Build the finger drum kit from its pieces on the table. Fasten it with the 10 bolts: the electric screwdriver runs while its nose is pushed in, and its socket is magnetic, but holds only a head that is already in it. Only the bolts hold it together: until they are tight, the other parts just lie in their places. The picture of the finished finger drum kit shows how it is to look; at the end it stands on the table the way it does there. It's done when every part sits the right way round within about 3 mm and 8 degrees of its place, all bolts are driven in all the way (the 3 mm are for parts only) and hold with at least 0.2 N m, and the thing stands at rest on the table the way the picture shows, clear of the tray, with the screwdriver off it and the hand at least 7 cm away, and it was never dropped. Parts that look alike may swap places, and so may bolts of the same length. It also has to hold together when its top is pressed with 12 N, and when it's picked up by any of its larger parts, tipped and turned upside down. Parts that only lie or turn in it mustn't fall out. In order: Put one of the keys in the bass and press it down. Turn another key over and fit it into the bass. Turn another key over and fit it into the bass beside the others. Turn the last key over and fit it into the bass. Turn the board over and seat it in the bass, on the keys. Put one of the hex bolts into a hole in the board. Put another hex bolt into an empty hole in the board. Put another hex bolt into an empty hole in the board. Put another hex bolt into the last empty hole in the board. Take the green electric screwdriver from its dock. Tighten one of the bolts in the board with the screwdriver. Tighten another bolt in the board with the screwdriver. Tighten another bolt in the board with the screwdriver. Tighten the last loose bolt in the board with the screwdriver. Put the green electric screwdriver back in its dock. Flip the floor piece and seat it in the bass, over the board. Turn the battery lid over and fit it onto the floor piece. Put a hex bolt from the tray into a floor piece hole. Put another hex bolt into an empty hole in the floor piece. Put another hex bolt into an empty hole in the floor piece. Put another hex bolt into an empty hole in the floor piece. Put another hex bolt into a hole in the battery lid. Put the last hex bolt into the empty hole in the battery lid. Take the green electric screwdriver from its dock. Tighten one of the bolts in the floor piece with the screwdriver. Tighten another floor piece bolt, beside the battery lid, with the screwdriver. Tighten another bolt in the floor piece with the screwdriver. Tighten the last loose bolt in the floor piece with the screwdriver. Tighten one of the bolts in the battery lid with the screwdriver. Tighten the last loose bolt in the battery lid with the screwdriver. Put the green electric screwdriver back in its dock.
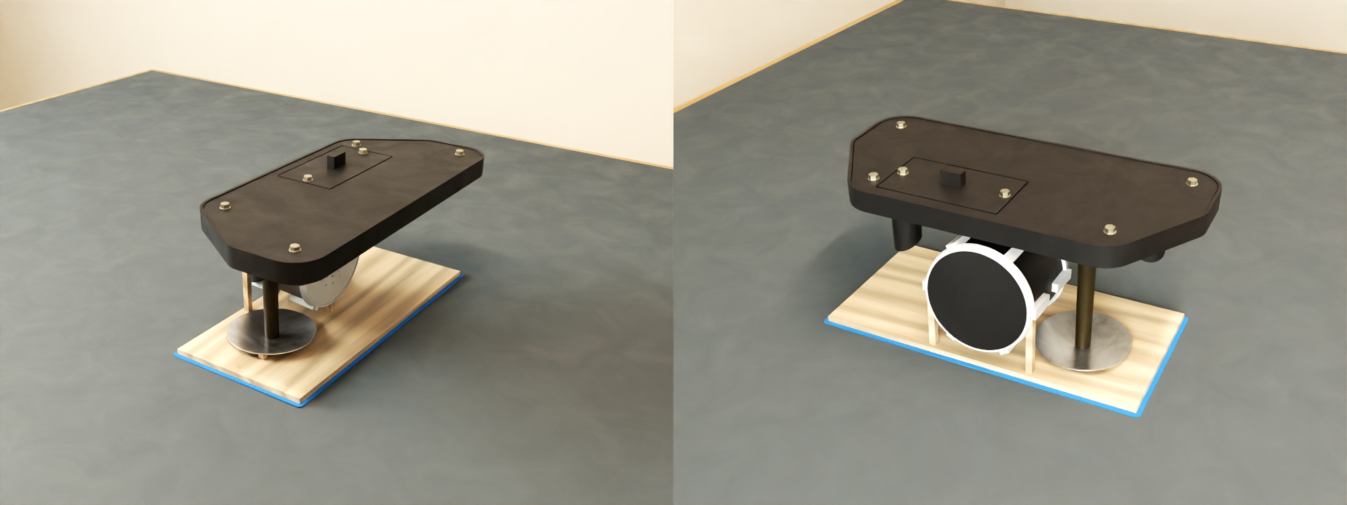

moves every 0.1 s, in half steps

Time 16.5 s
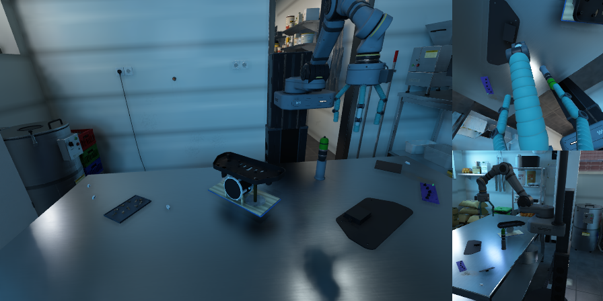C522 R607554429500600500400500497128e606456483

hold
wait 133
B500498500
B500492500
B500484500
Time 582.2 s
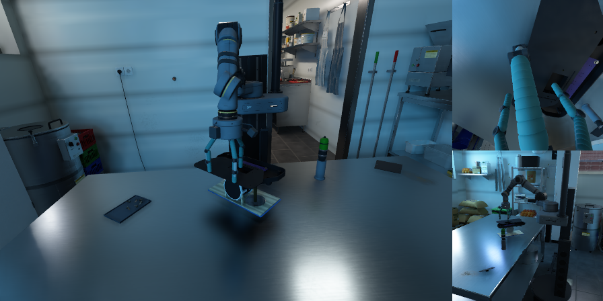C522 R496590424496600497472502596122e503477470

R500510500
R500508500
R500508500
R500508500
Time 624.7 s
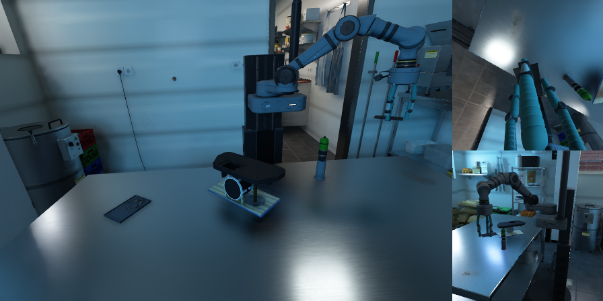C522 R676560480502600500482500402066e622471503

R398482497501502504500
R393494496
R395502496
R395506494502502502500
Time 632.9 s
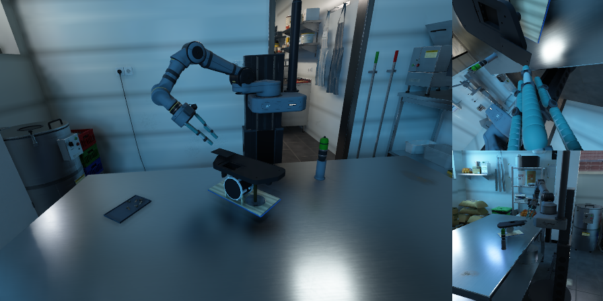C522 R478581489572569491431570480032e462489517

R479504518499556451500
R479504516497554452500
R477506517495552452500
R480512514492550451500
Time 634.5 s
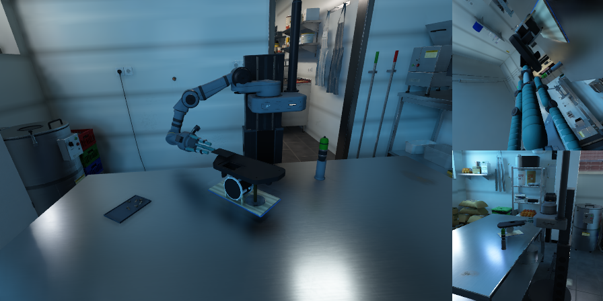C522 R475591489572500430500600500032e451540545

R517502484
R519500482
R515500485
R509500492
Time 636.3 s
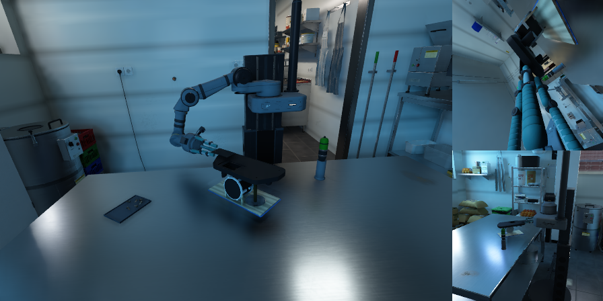C522 R482592482572500430500600500032e451537538

R507500495
hold
hold
hold
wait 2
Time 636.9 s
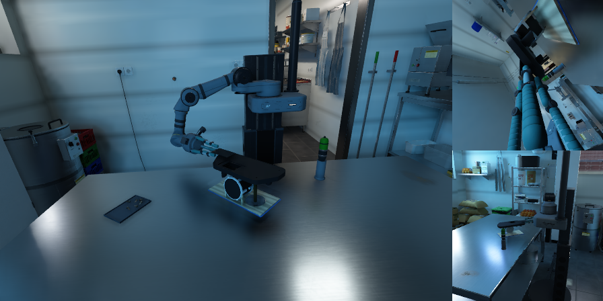C522 R483592481572500430500600500032e451537538

R500500500500500500484
hold
R500500500502500500469
hold
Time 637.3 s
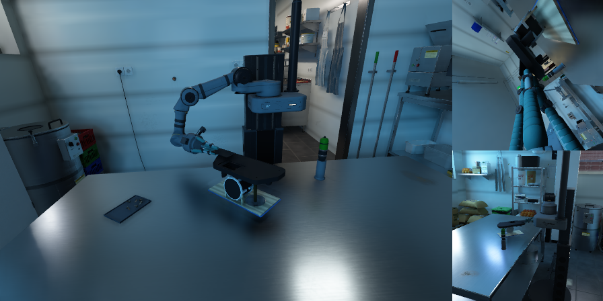C522 R483592481572500430500600501010e451536538

R498500500
hold
hold
hold
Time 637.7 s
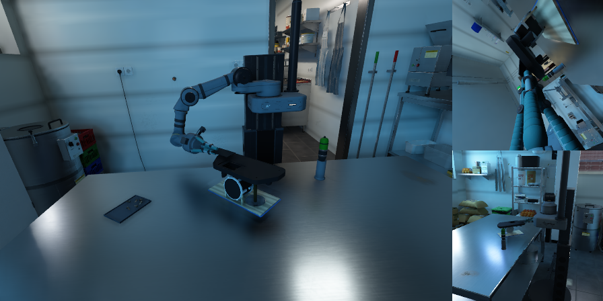C522 R483592481572500430500600501008e451536538

hold
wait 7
R500490500
R500476500
R500464500
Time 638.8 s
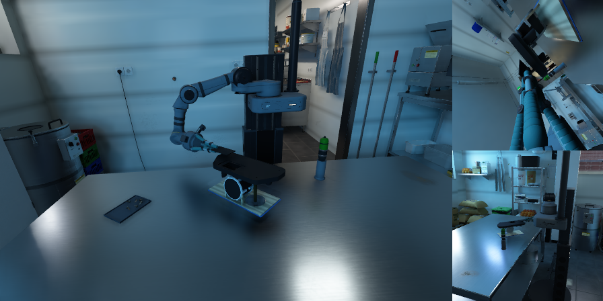C522 R483588481571501430500600501008e450533538

R502458502
R500468502508498490500
R500486500517498480500
R500496500524500475500
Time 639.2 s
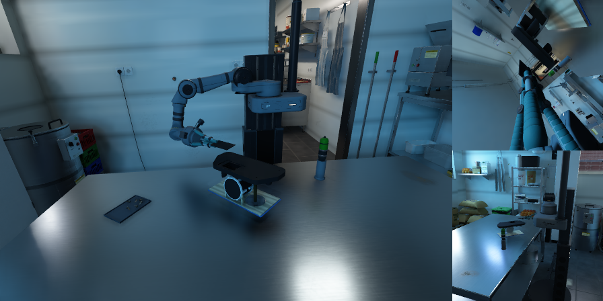C522 R483583482572500431509599510008e449527537

R500496498527500472500
R498496500531500470500
R500496500532500467500
R500494500536502465500
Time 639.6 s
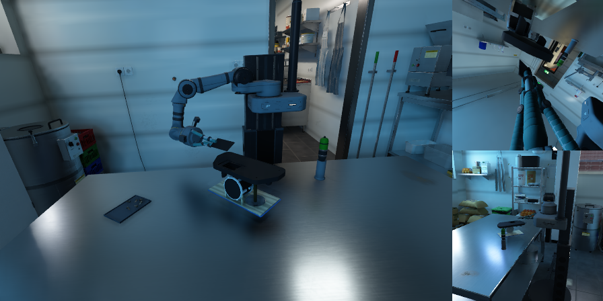C522 R483582482572500431532589533008e449527537

R500494500539502462500
R500496500541500461500
R500496500543500459500
R500496498547500456500
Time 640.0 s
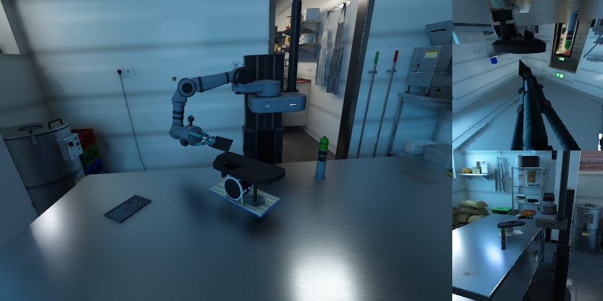C522 R483581481572500430556560558008e449525537

R500496500546500454500
R500496500548500452500
R498498500550500452500
R500500500550500452500
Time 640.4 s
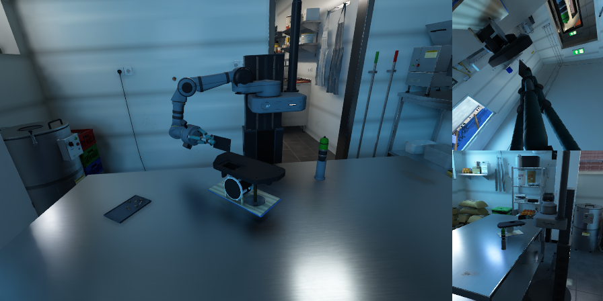C522 R483580481572500430569512571008e449524537

R500500500550500452500
R500500500550500452500
R500502498550500452500
R500502498550500452500
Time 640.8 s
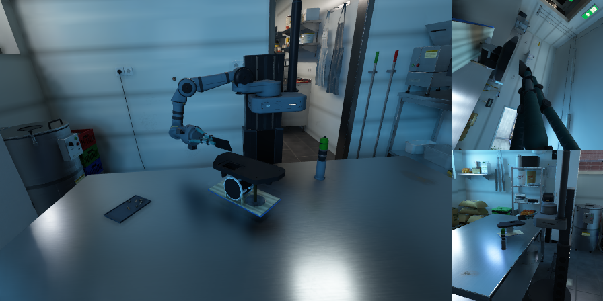C522 R483580481572500431564460566008e449525536

R498502500548502454500
R498504500547502456500
R500504500545500457500
R500504500543500459500
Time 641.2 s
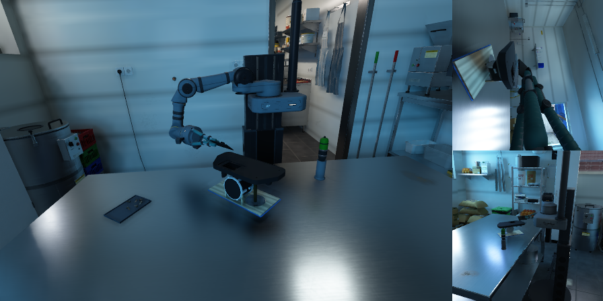C522 R483581481572500430544422545008e449526536

R500504500541500459500
R500504500537500462500
R500506498536500465500
R500506498533500469500
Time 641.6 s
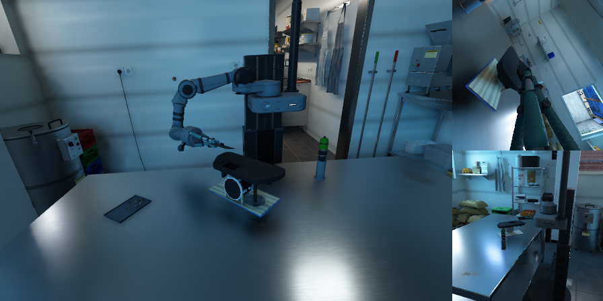C522 R483582481572500430519404519008e449527536

R500504500529500472500
R500504500528500474500
R500506500524500477500
R500520500514500487500
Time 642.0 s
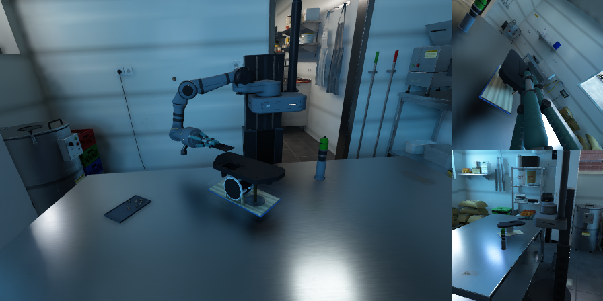C522 R483584481572500430500400500008e450528536

R500534500
R500534500
R500526500
R500514500
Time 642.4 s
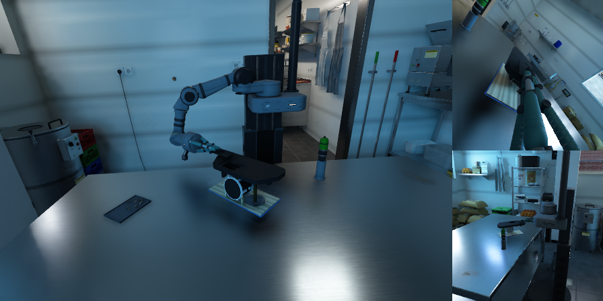C522 R483590481572500430500400500008e451535536

hold
hold
hold
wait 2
R500504500
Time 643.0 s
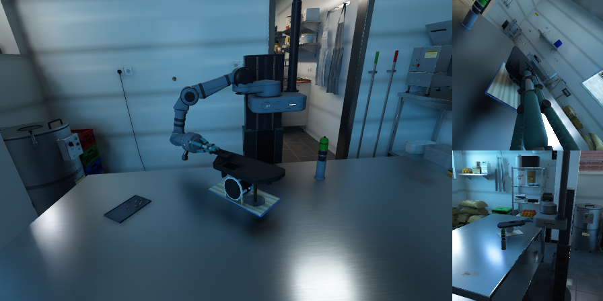C522 R483591481572500430500400500008e451535537

R498508500
R498508500
R500508502
R500508500
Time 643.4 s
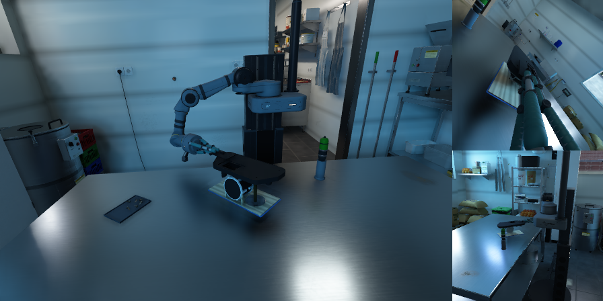C522 R483592481572500430500400500008e452538537

R500508500
R502506500
R500506500
R500500500
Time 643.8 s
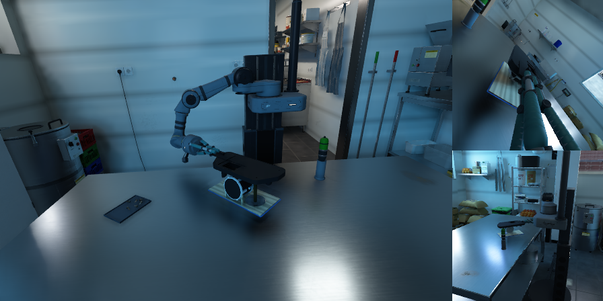C522 R483593481572499430500400500008e452539537

hold
hold
hold
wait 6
R500500500500500500522
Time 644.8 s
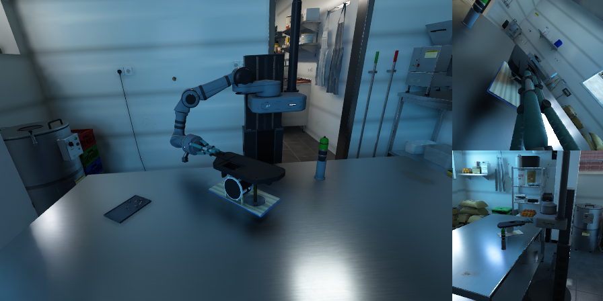C522 R483593481572500430500400500008e452539537

hold
hold
hold
hold
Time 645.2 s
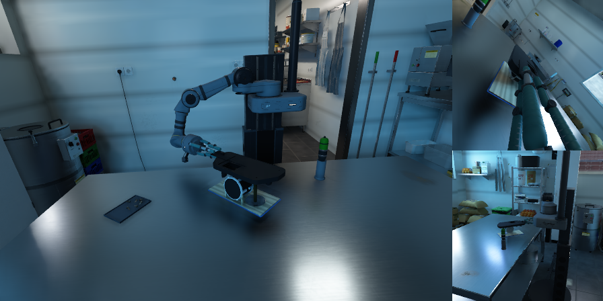C522 R483593481572500430500400500031e452539537

hold
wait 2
R500498500
R493498507
R485498515
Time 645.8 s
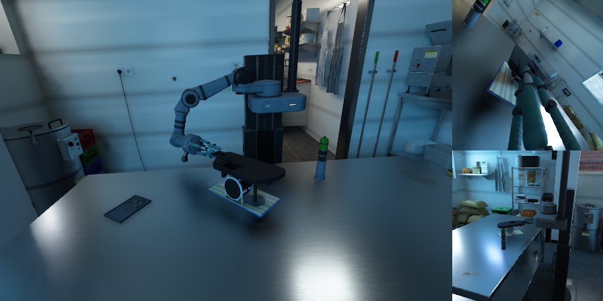C522 R482593482572500430500400500030e452538537

R479498518
R479498518
R476498523
R471494528502500500506
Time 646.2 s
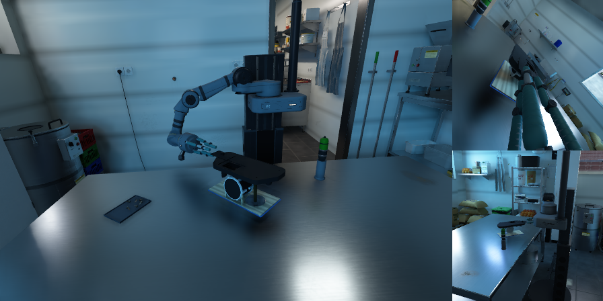C522 R476592487572500430500400500030e451540542

R474478525502500512500
R483460518505498527500
R500460500509496545500
R519470484512492561500
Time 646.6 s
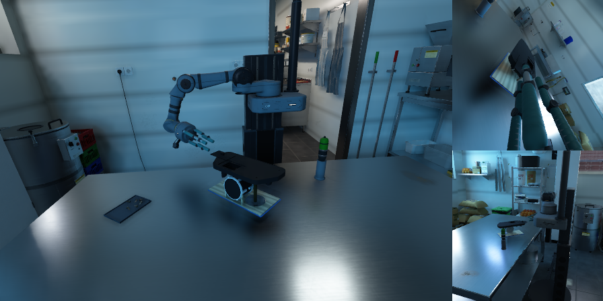C522 R474585489569522431526403495036e448520543

R528478474513486569500
R530486474516482570500
R528490476519476568500
R526490477521472565500
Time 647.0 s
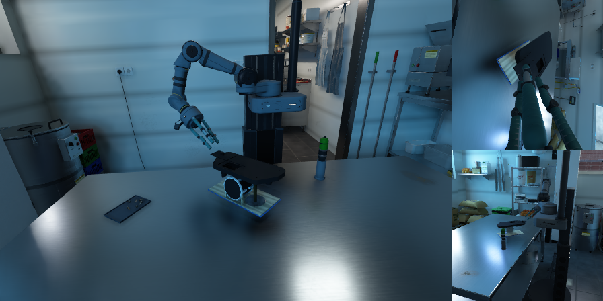C522 R480582484555564446572431491036e461485530

R526490477522470563500
R526492477524468561500
R526492479528464558500
R526492479531460555500
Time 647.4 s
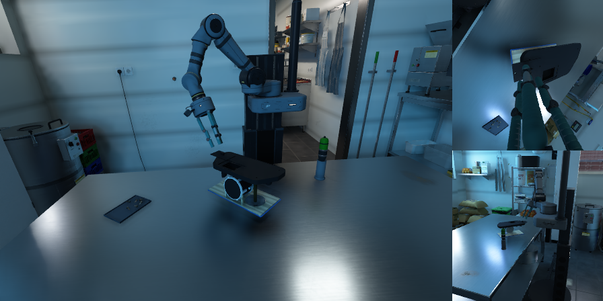C522 R486580479529591472595470503036e487463514

R528492474535458552500
R531492472538460550500
R525502471530470537500
R518516476518482521500
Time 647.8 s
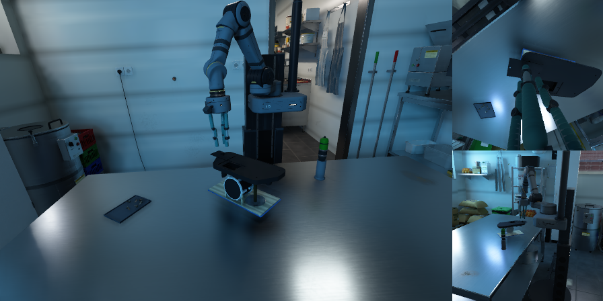C522 R492580473503600497597498525036e512456500

R508518488510490510500
hold
R500502500500500500500
R500500502
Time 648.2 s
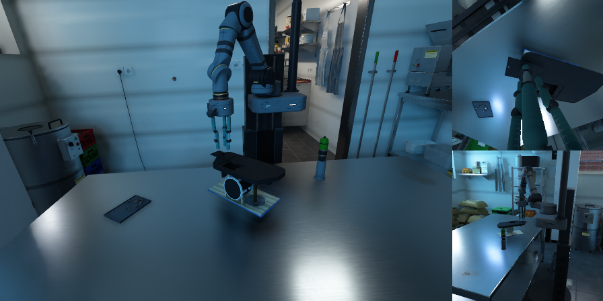C522 R493582473500600500596500527036e514458495

hold
hold
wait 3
R500500500500500500486
R498510498
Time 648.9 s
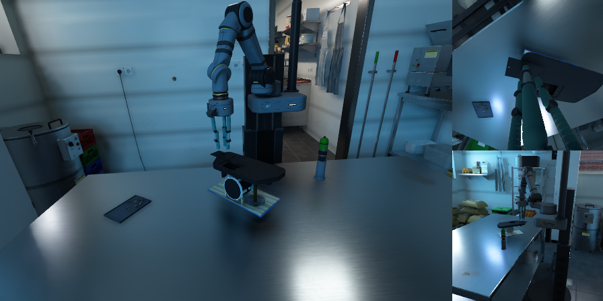C522 R492582473500600500596500527030e514458495

R497520496
R497528496500502500500
R497530496
R500526498500502500500
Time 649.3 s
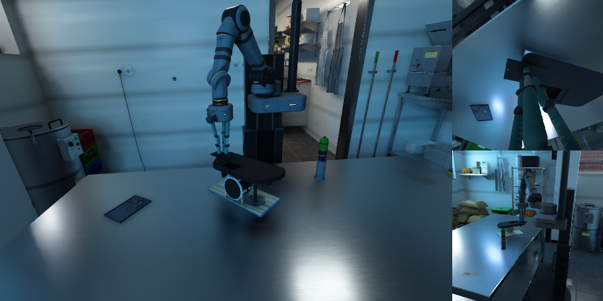C522 R492588472501600500597499526022e511461492

R500520500
R500512500
hold
hold
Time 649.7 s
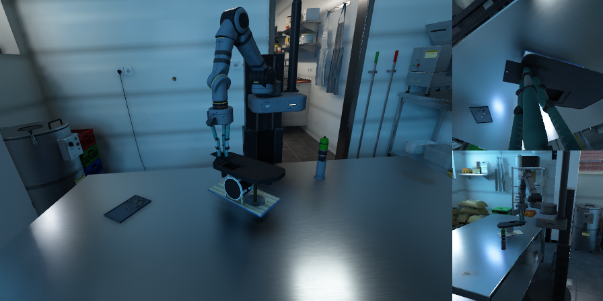C522 R492590472501600500597499526022e510463490

R500500502500500502496
hold
hold
hold
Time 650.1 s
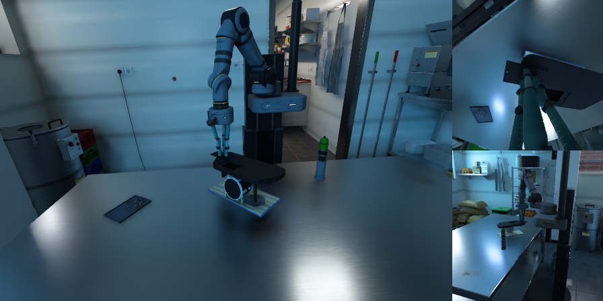C522 R492590472500600500597500525018e510463490

R500500500500500500497
hold
R500498500500500500492
hold
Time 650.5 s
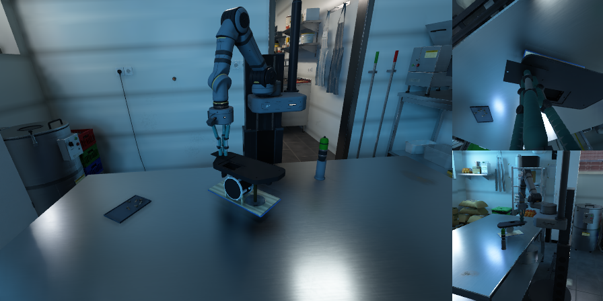C522 R492590472500600500597500525011e510463490

R500498500
hold
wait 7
R500498500
R500482500
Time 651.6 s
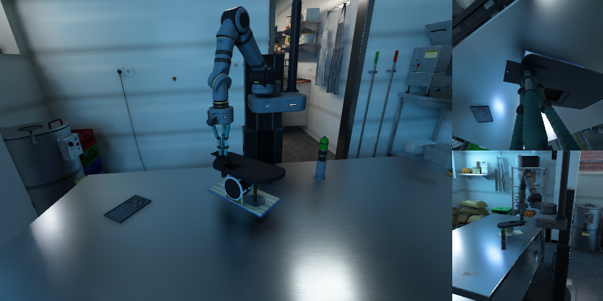C522 R492590472500600500597500525010e510463490

R501466496500500498500
R510462476504500497500
R519470450505498495500
R526488426505498495500
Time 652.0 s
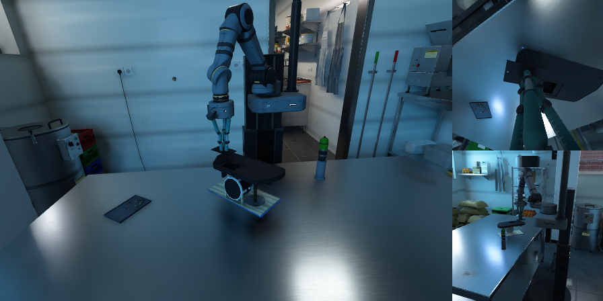C522 R494582467502600502597498526010e515460491

R531506419505498495500
R528516425505498495500
R522518435504500497500
R517520450500500498500
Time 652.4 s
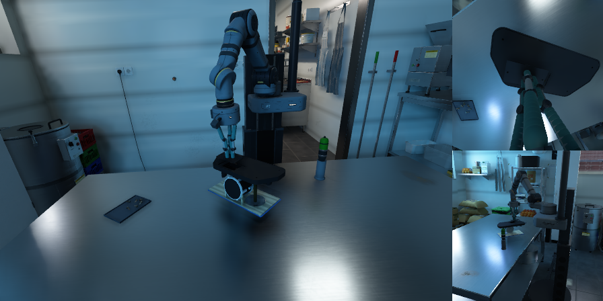C522 R500585450505600507596493527010e518468479

R510520469
R505512485498500498500
R501504496
R500500500500500500500
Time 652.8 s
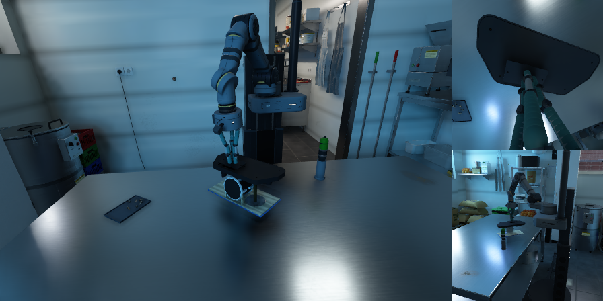C522 R501588446506600507596492527010e518471476

hold
R500500500
hold
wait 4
R500502500
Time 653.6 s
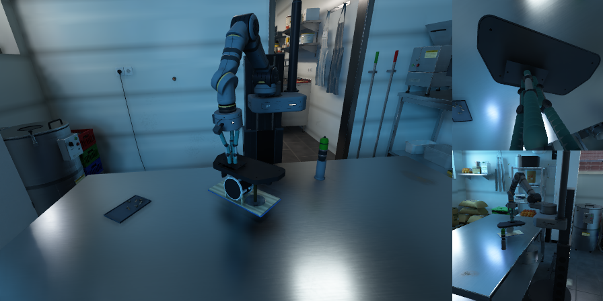C522 R501588446506600507596493527010e518471476

R500504498
R500504498
R500506498
R500506500
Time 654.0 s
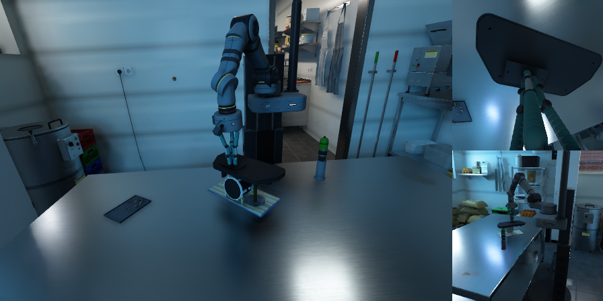C522 R501589446506600507596493527010e518472475

R500506500
R500508500
R500508500
R500508500
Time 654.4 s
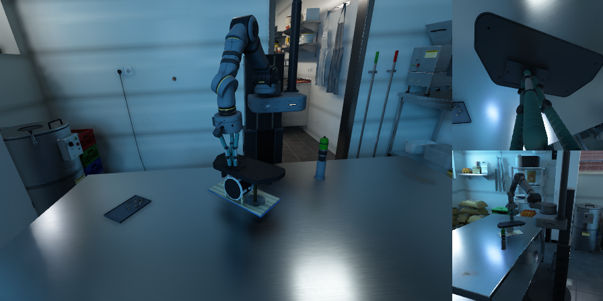C522 R501590446506600507596493527010e517473475

R500508500
R500500500
hold
hold
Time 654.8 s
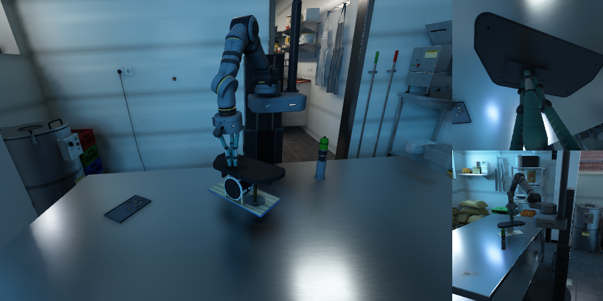C522 R501590446506600507596493527010e517473475

hold
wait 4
R498502500
hold
R498502500
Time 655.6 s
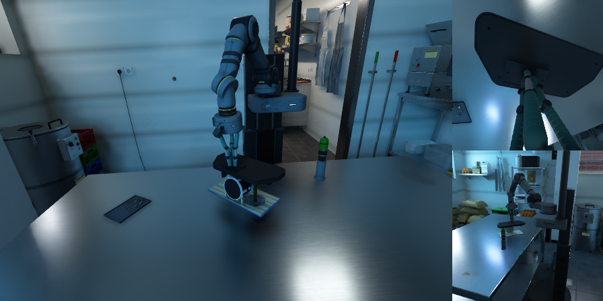C522 R501590446505600507596493527010e517473475

R498504500
R500502500
R502502498
hold
R504502497
R503502495
